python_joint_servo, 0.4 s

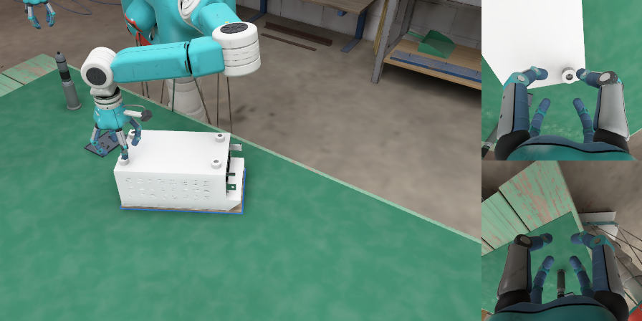R joints 74 87 -69 126 -83 82 102, 368 -342 189, 0 0 -100, -67 74 0, 42, tips 0 -28 124, 27 0 123, 0 28 123, -27 0 123. L joints 49 95 -49 115 -84 83 123, 378 444 171, 0 0 -100, 3 100 0, 61, tips 0 37 123, 36 0 123, 0 -37 123, -36 0 123. Torso joints 412. Base. Camera 565 1301 848, -40 -64 -66, -85 53 0
right.servo_j([1.289, 1.527, -1.209, 2.191, -1.447, 1.438, 1.785])
right.gripper.move(0.042)
right.move_thumb(0.000, -0.028, 0.124)
right.move_index(0.027, 0.000, 0.123)
right.move_middle(0.000, 0.028, 0.123)
right.move_ring(-0.027, 0.000, 0.123)
left.servo_j([0.850, 1.651, -0.852, 2.006, -1.469, 1.441, 2.142])
left.gripper.move(0.061)
left.move_thumb(0.000, 0.037, 0.123)
left.move_index(0.036, 0.000, 0.123)
left.move_middle(0.000, -0.037, 0.123)
left.move_ring(-0.036, 0.000, 0.123)
torso.move(0.412)
base.move(0.000, 0.000, 0.000)

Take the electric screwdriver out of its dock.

left.servo_j([0.973, 1.469, -0.837, 2.116, -1.505, 1.581, 2.042])
left.gripper.move(0.066)
left.move_thumb(0.000, 0.039, 0.123)
left.move_index(0.039, 0.000, 0.123)
left.move_middle(0.000, -0.040, 0.123)
left.move_ring(-0.039, 0.000, 0.123)
